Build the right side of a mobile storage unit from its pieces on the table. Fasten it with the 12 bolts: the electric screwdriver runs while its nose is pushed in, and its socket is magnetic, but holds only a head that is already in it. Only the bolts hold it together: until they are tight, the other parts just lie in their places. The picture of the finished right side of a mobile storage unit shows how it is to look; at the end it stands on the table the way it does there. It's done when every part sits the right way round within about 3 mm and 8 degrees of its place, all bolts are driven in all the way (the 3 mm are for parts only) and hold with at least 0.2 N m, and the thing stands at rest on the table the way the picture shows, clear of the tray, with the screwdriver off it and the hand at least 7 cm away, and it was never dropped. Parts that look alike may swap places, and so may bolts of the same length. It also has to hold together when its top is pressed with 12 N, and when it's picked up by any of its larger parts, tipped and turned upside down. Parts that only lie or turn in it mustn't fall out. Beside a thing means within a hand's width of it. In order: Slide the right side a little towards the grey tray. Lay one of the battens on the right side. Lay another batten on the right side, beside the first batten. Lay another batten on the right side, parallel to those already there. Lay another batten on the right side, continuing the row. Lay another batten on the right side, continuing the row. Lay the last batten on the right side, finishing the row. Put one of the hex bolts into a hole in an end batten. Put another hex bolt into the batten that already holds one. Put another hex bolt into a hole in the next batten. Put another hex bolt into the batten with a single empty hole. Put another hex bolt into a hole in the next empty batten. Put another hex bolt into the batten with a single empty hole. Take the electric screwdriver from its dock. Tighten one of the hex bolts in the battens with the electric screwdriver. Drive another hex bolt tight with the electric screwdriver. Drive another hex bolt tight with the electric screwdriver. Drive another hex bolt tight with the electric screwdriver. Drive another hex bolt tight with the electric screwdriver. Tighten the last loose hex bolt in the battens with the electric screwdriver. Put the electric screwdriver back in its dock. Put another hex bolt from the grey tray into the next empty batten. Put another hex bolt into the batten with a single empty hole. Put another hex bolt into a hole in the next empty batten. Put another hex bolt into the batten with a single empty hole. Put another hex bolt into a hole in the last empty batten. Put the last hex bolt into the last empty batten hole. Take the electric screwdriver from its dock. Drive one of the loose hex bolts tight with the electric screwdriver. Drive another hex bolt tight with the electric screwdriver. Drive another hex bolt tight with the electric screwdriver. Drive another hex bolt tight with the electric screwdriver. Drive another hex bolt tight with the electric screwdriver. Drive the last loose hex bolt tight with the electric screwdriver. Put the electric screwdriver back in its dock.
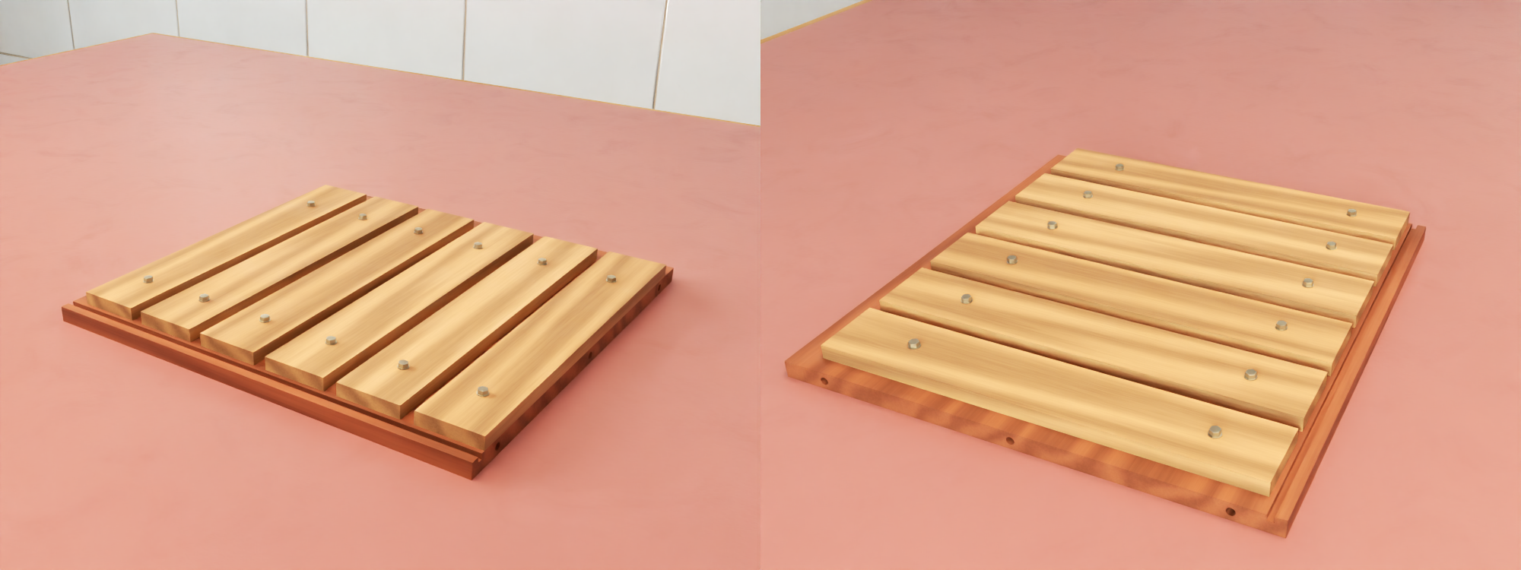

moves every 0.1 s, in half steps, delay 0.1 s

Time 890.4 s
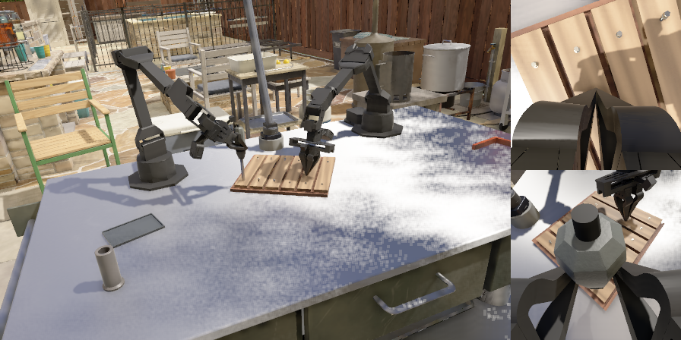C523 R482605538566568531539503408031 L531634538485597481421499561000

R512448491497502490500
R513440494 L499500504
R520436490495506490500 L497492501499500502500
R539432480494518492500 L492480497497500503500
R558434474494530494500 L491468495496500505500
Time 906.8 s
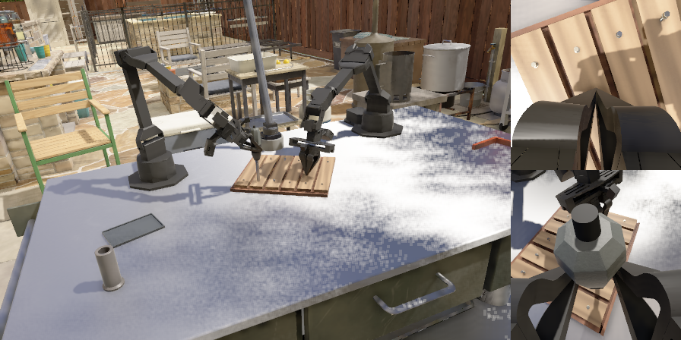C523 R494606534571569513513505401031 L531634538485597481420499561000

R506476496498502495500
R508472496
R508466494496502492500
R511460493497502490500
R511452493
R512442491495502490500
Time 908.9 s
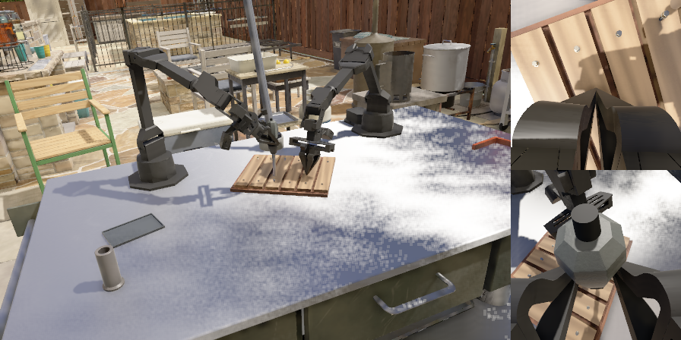C523 R507600530572568514514506401031 L531633538485597481420499561000

hold
hold
hold
hold
hold
L487444489
hold
hold
hold
hold
hold
hold
hold
hold
L487446489
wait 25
R506486500
hold
R506490500
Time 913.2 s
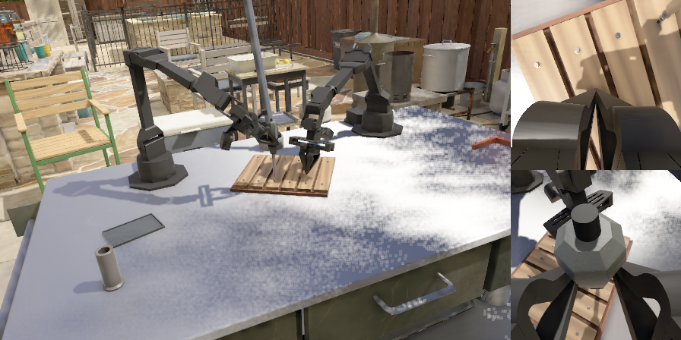C523 R507600530572568514514506401031 L531633538485597481420499561000

R504494501
R502496501
R502496501
R502496501
R502496501497502497500
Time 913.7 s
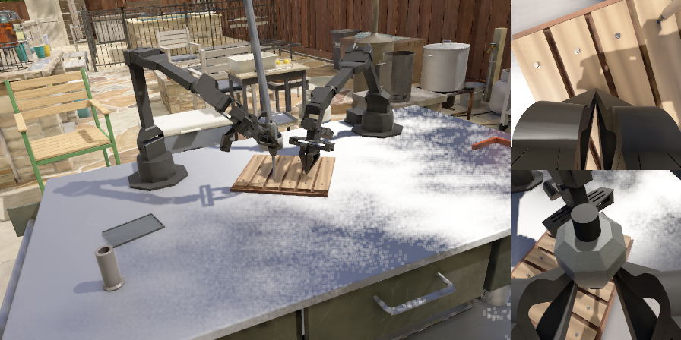C523 R507601530572568514514506401031 L531633538485597481420499561000

R500496500
R500496500
R500492500499500497500
R502490501
hold
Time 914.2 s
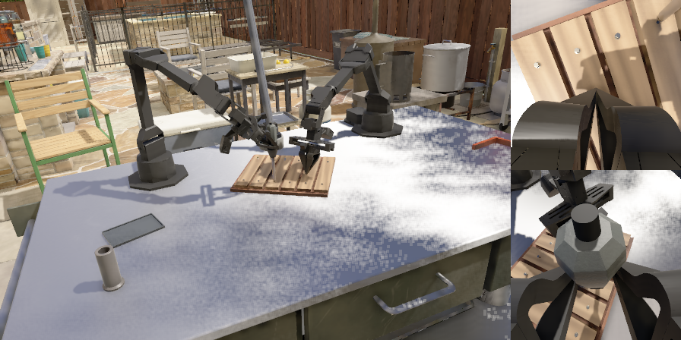C523 R507603530572569513513505401031 L531633538485597481420499561000

hold
hold
hold
hold
hold
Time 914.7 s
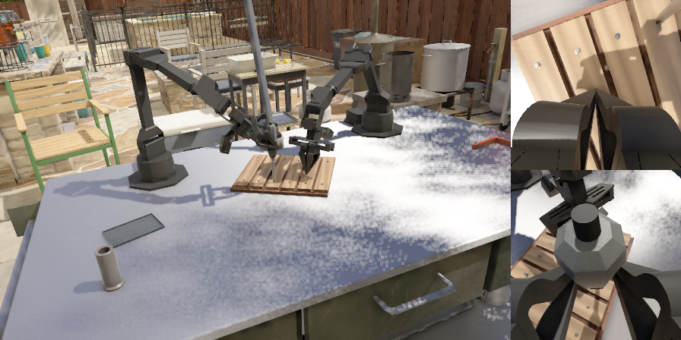C523 R507603530572569513513505401031 L531633538485597481420499561000

hold
hold
hold
hold
hold
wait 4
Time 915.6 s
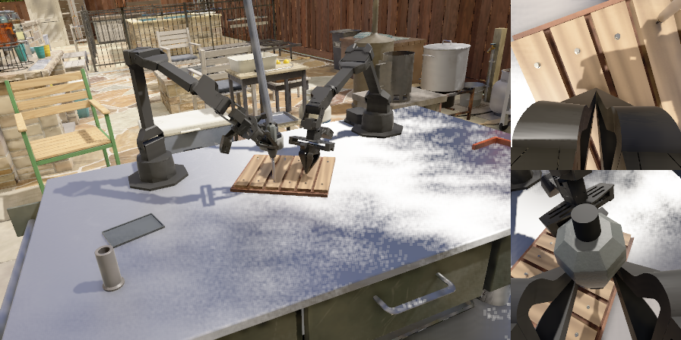C523 R507603530572569513513505401031 L531632538485597481420499561000

hold
R504486499
R505486498
R503488499
R500488500499498497500
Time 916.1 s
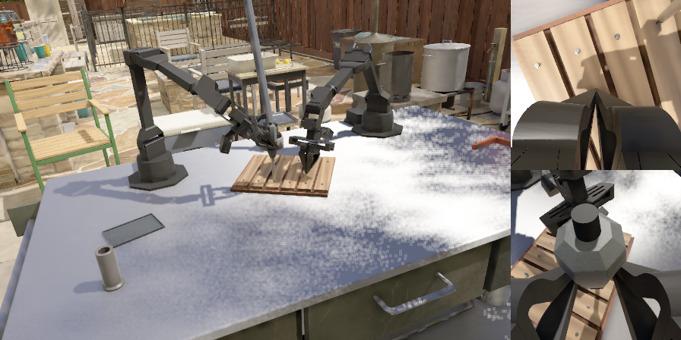C523 R507603530571569514514505401031 L531632538485597481420499561000

R497488501
R497486503497498497500
hold
hold
R502488501
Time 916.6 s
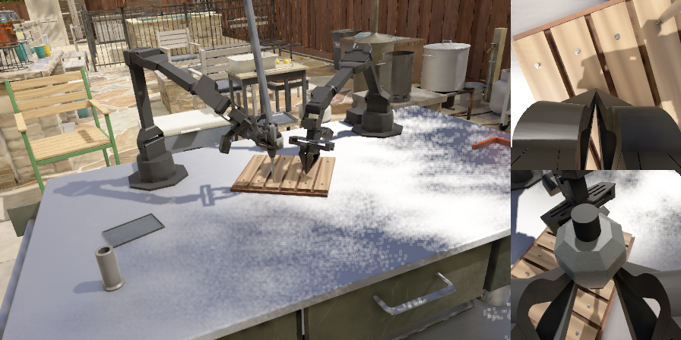C523 R506603530571569514514506401031 L531632538485597481420499561000

R505488498497500497500
R506488496
hold
R508488494
R506488496
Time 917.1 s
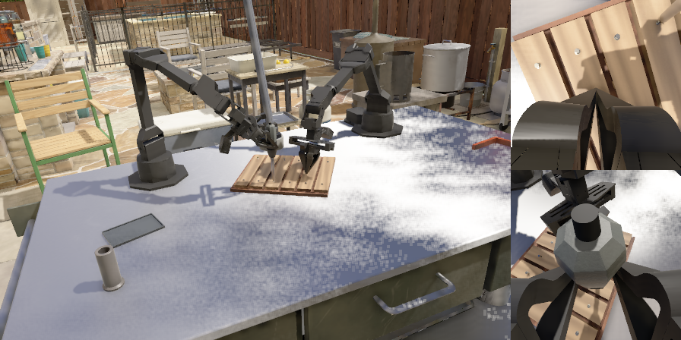C523 R506603530571569514514505401031 L531632538485597481420499561000

R503490499
R500490500
R499492502
R499492504498498499500
hold
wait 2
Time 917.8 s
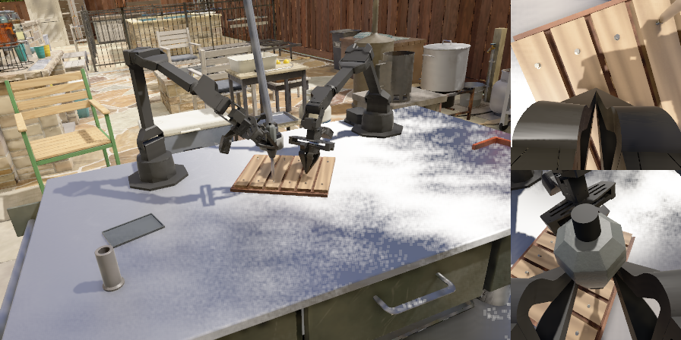C523 R506603530571569514514505401031 L531632538484597481420499561000

R500490500499500497500
hold
hold
hold
hold
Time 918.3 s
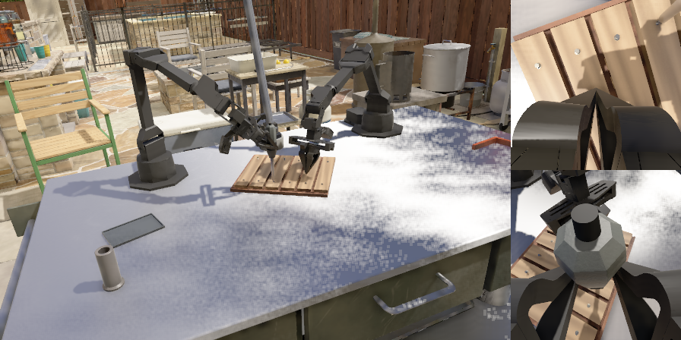C523 R506603531571569514514505401031 L531632538484597481420499561000

hold
hold
hold
hold
hold
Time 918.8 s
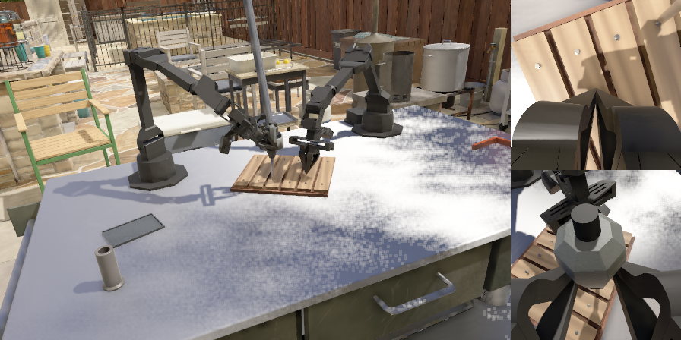C523 R506603531571569514514505401031 L531632538484597481420499561000

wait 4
R500490500
R500492500 L488452492
R500496500498500499500
R500498500
R500502500
R500504500
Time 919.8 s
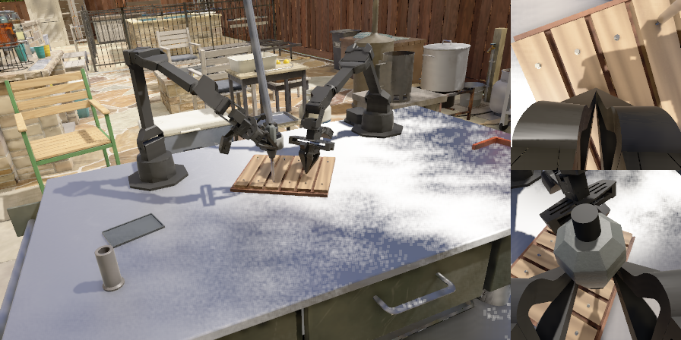C523 R506604530571569514514505401031 L531632538484597481420499561000

R498506499500500500500
R498506499
R498508499
R496510501499500502500
R496510501
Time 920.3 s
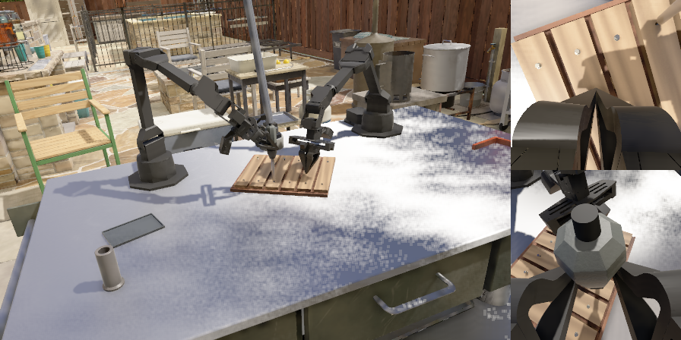C523 R506604530571569514514505401031 L531632538484597481420499561000

R496510501
R496512501 L489452490
hold
R496512501501498504500
hold
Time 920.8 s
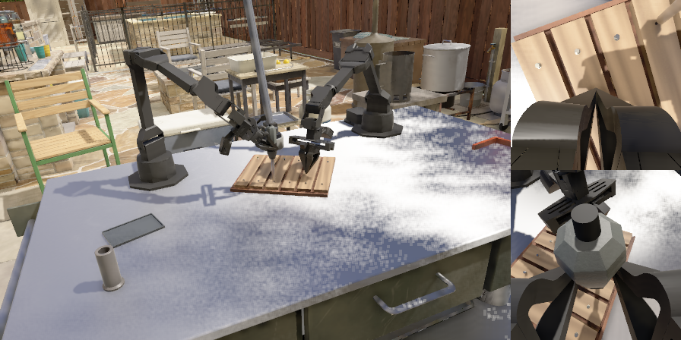C523 R506604530572569513514505401031 L531632538485597481420499561000

hold
hold
hold
hold
R496510499
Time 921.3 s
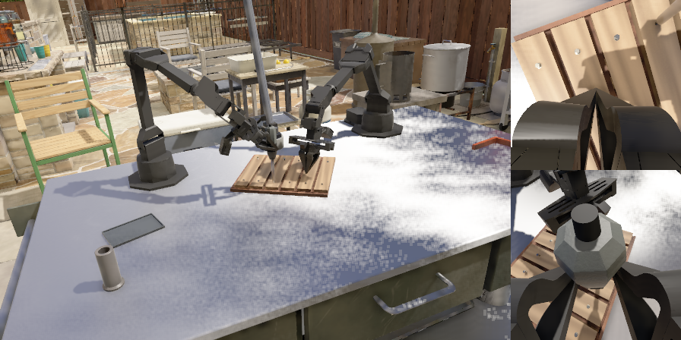C523 R506605530571569513514505401031 L531632538485597481420499561000

hold
R496512499
hold
R496512501
hold
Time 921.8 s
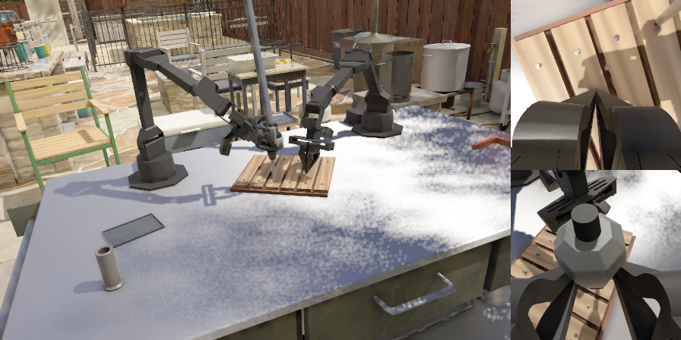C523 R506605530571569514514505401031 L531632538484597481420499561000

hold
hold
hold
R496512501
hold
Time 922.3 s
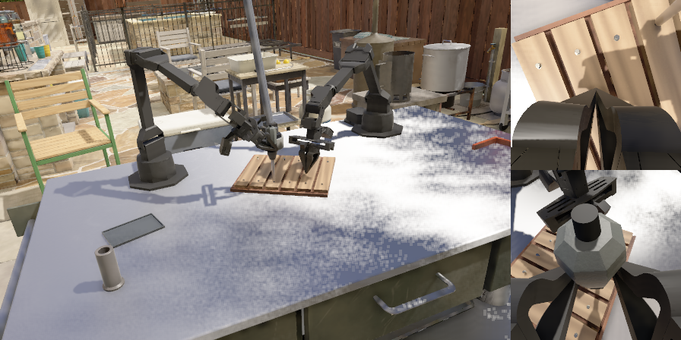C523 R506605530571569513514505401031 L531632538484597481420499561000

hold
hold
R496512501
hold
hold
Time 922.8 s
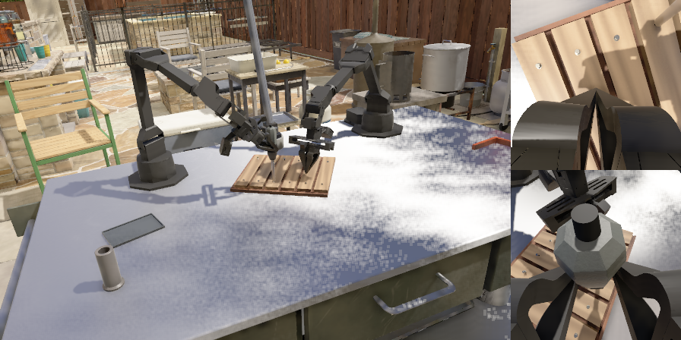C523 R506605530571569514514505401031 L531632538484597481420499561000

R495512502
hold
R495514502
hold
hold
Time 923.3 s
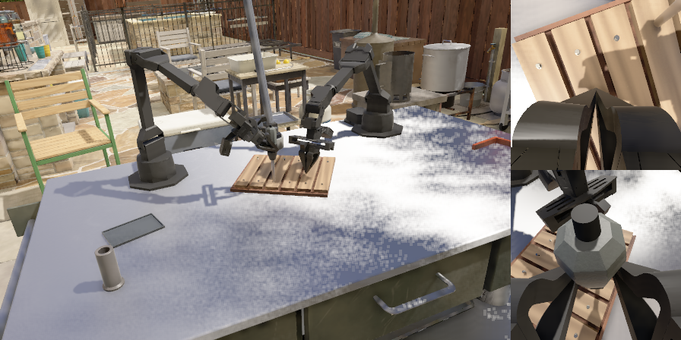C523 R506605530571569514514505401031 L531632538484597481420499561000

R495514502
R496514501
hold
R496514501
hold
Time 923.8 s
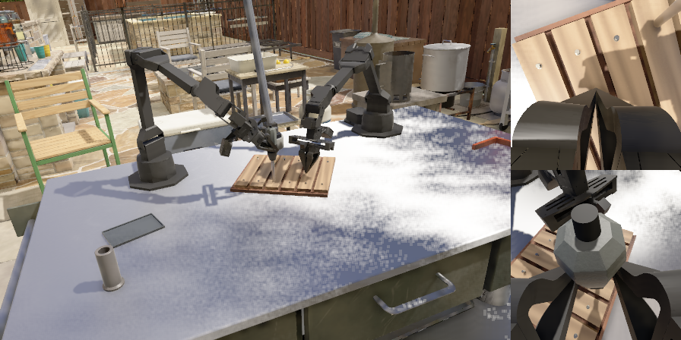C523 R506606530571569514514505401031 L531632538484597481420499561000

hold
R496514501
hold
R494514500
hold
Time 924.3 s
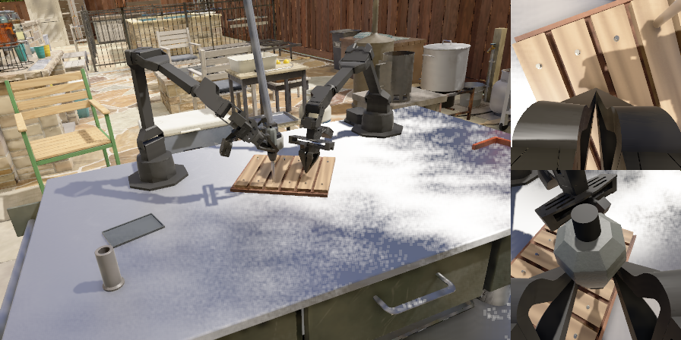C523 R506606530571569514514505401031 L531632538484597481420499561000

hold
R496514501 L490460492494500506500
L493476495496500505500
R496516501 L494488498497500503500
L496494499
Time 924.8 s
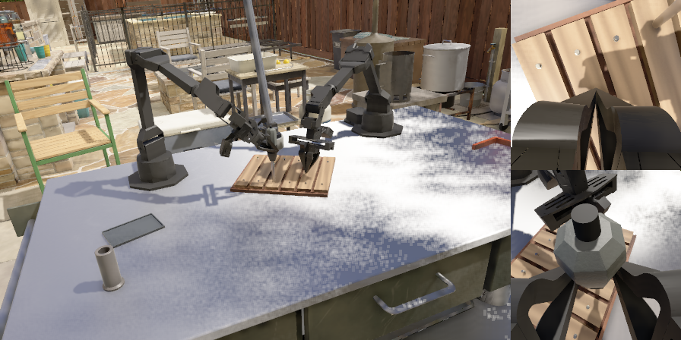C523 R506606530571569514514505401031 L531632538484597481420499561000

L497498501497500501500
L497500501
L497502501500500500500
R495514502 L497502503
L499502504500500500500
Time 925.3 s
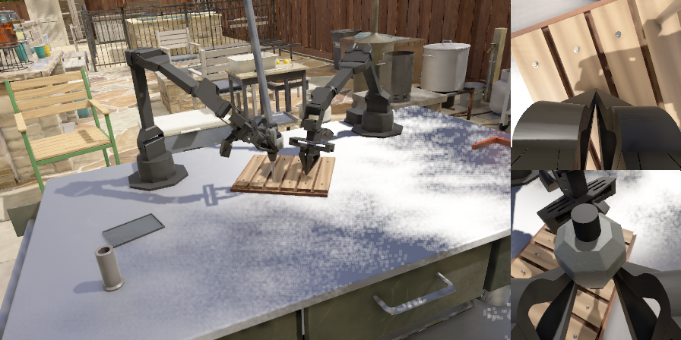C523 R506606530571569514514505401031 L531634538485597481420499561000

R495514502 L499500504
L499502504500500500500
hold
hold
hold
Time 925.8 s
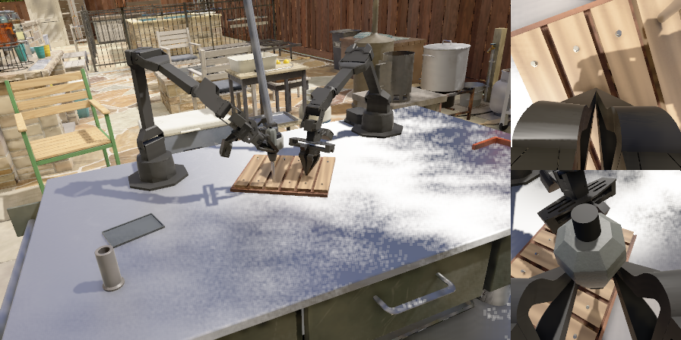C523 R506606530571569514514505401031 L531634538485597481420499561000

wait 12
L498502506
R495512502499498504500
R497508503 L500502506
R497504501499500502500
R500498500
R500492500500500500500
R503488499501500498500
R503484497499500497500
R505480498499502496500
